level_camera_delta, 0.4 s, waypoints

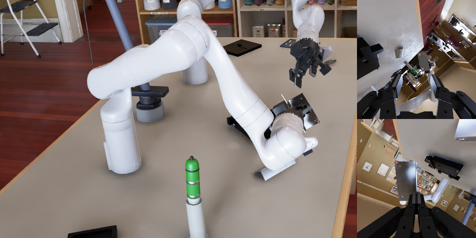R 231 683 1349, 24 20 95, -86 49 11, 1. L 313 679 1570, -23 31 -92, 61 -69 -39, 59. Camera 851, -5 44 90, 99 12 0

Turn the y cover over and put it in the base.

R515510554528500492499 L498524434481493535500
